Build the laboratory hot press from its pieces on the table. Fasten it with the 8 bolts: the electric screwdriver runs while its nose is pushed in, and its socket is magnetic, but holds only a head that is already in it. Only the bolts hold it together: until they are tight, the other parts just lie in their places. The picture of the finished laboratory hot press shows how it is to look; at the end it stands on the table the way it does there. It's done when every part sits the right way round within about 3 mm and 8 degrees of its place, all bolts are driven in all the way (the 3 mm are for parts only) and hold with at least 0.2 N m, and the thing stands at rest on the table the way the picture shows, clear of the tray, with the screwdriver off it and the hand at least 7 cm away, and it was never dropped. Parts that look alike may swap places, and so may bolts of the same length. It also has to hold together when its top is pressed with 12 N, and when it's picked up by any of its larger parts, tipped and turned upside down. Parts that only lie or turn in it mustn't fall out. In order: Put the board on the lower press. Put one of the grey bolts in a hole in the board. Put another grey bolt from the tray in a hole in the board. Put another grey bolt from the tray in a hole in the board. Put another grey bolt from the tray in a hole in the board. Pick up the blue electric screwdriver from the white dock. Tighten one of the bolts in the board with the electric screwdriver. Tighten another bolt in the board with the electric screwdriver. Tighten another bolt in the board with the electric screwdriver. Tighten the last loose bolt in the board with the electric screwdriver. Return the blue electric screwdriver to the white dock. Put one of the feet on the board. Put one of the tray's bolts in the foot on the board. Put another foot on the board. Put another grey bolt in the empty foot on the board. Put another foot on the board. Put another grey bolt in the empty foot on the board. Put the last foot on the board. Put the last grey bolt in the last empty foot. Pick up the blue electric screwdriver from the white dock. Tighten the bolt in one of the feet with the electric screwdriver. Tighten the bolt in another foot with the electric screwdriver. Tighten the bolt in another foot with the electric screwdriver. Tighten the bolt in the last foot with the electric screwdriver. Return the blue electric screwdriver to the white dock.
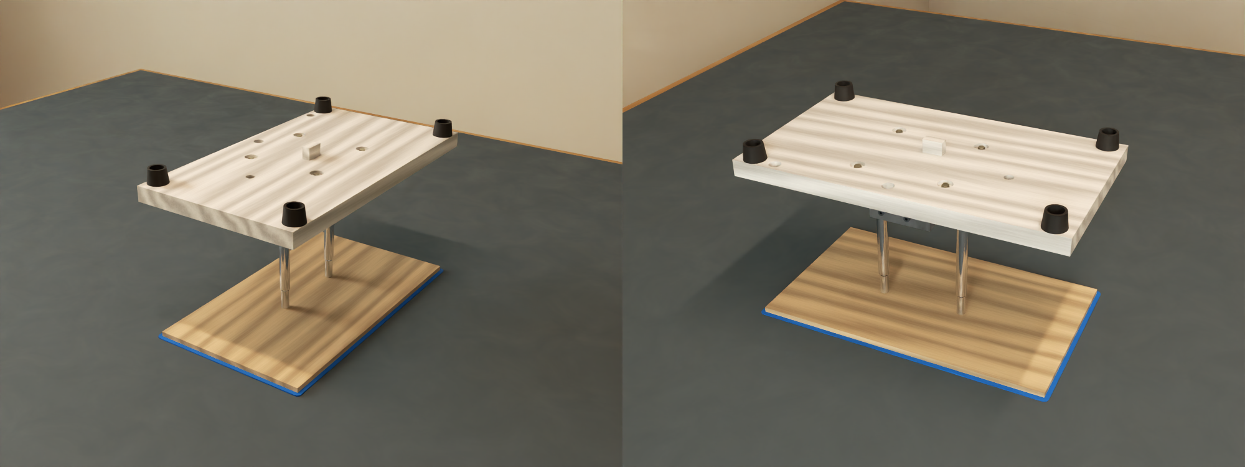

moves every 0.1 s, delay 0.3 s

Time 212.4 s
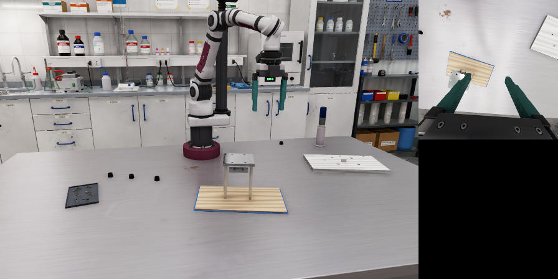C516 R547544488499600500599501515080

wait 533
R502501501500499500500
R505502503500498500500
R514506507499494499500
R524511512499490499500
R533515516498486498500
R539519520498483497500
R542520522498482497500
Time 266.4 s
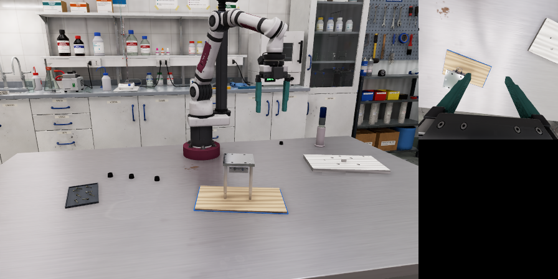C516 R553547491500600499597500524080

R543520522498481497460
R543520522498481497460
R543519522498482496460
R543519522498482496460
R543520522498482496464
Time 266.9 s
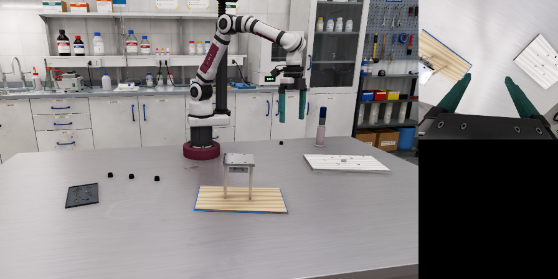C516 R573557501504600496586499552080

R543520522498482496500
R542520521498482496500
R543520521498482496500
R544519521498482496500
R544519522498482496500
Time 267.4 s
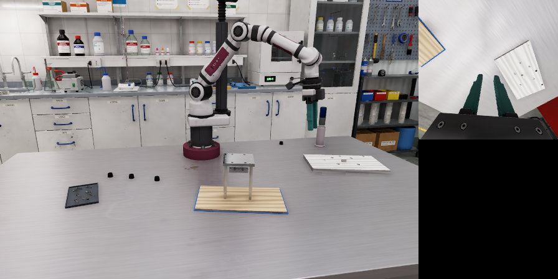C516 R596568512510599494563498577026

R543520522498483495500
R543520522498483495500
R543520522498482495500
R540521520498484495500
R535521518499486496500
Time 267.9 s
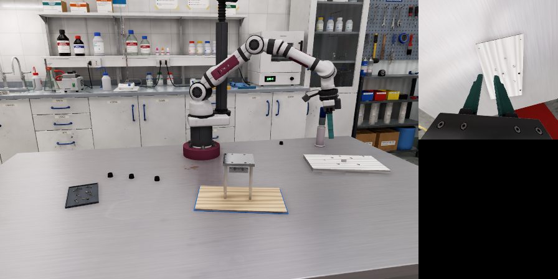C516 R622580525518598495531499595026

R526526512499490497500
R516531506499494497500
R507527502
R503518500
R501509499
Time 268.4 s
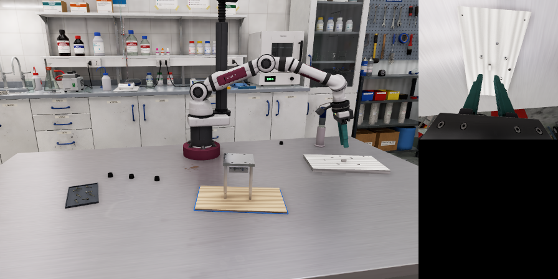C516 R637592533522597497510501599026

hold
R500500500
hold
hold
hold
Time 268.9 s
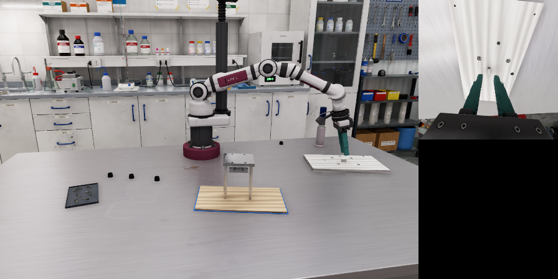C516 R638598533524597497509501600026

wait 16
R500501500
R500504500
R500509500
R500513500
R500514500
R500513500
R500509500
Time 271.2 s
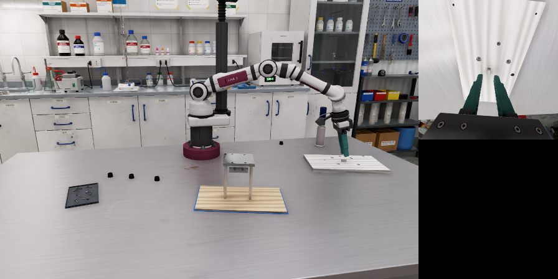C516 R638601533524597497509500600026

R500505500
hold
hold
R500500500500499499474
hold
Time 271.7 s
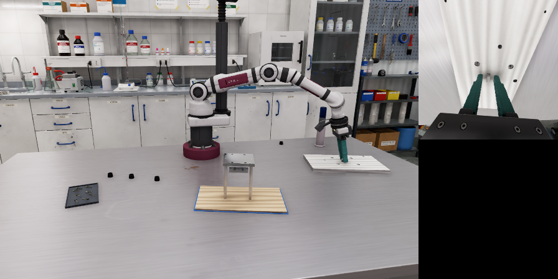C516 R638606533524597497509500600026

R500500500500500500500
hold
hold
hold
hold
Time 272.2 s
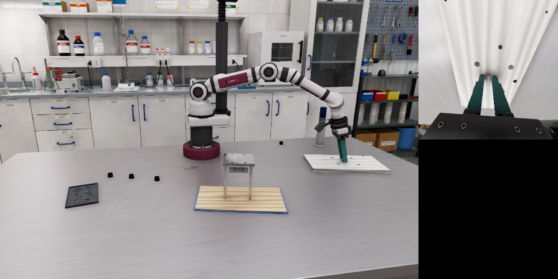C516 R638606533525597497508500600010

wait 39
R500498500
R500495500
R499483499500501500500
R498469499
R494459496501505501500
R488453492501510501500
R482451488502514501500
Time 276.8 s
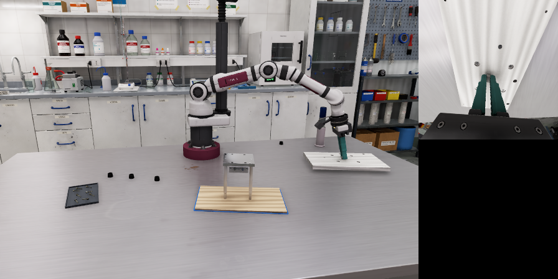C516 R638601533524597497509500600008

R476453485502517502500
R474454483502520503500
R473454482503520503500
R472456482503521503500
R471460481502522502500
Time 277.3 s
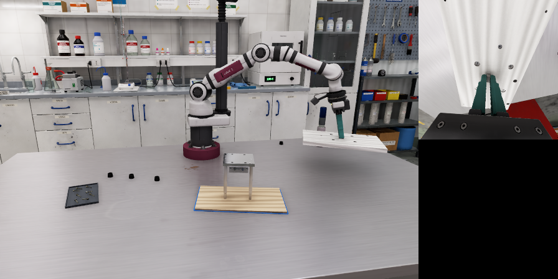C516 R627575526520598494537498593008

R470470481502523502500
R469482481502523503500
R469491481501524503500
R469496481501524502500
R469498480502524502500
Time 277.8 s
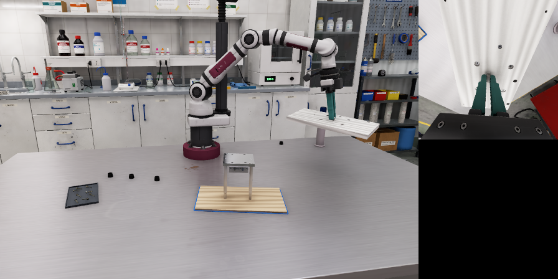C516 R613558518514599492569496572008

R468498480502524503500
R468498480501523503500
R469499480500523502500
R469499480500524502500
R469499480501524502500
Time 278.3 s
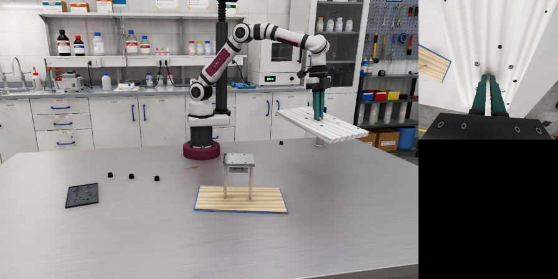C516 R596556507506599490594498534008

R469499480501524502500
R469499481500524503500
R469499481499524503500
R470498480499524502500
R469498480500523502500
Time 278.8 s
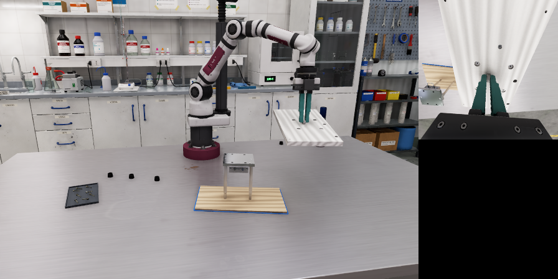C516 R579557497499600491599501489008

R468499481499523502500
R469499481499524502500
R470499480499524503500
R470499480498524503500
R470499481498523502500
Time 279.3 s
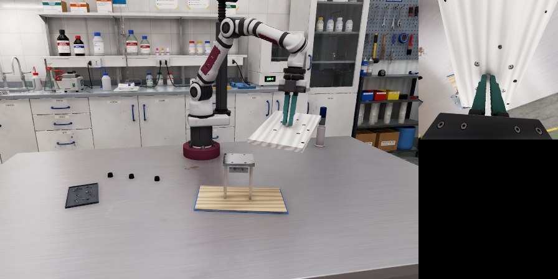C516 R562557487491599492584504447008

R470499481498523502500
R470499481498523503500
R470498481498524503500
R470498481498524503500
R470499481497523503500
